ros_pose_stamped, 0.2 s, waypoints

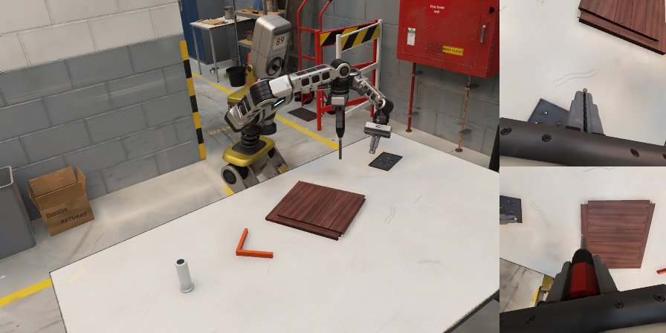R 464 -116 323, 0 0 -100, 28 -96 0, 32. L 503 128 92, 1 -62 -79, -99 -12 9, 2. Base. Camera 1095 -1466 982, -55 68 -49, 81 58 -11
right_pose: {position: {x: 0.4645, y: -0.1164, z: 0.3229}, orientation: {x: 0.990, y: 0.140, z: 0.000, w: 0.000}}
right_gripper: {position: 0.0322}
left_pose: {position: {x: 0.5029, y: 0.1283, z: 0.0916}, orientation: {x: 0.717, y: -0.616, z: 0.216, w: 0.246}}
left_gripper: {position: 0.0017}
base: {forward: 0.0000, left: 0.0000, turn_left: 0.000}

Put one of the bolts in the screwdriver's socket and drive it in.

right_pose: {position: {x: 0.4643, y: -0.1164, z: 0.3240}, orientation: {x: 0.990, y: 0.140, z: 0.000, w: 0.000}}
right_gripper: {position: 0.0000}
left_pose: {position: {x: 0.5002, y: 0.0803, z: 0.1060}, orientation: {x: 0.657, y: -0.596, z: 0.315, w: 0.337}}
left_gripper: {position: 0.0000}
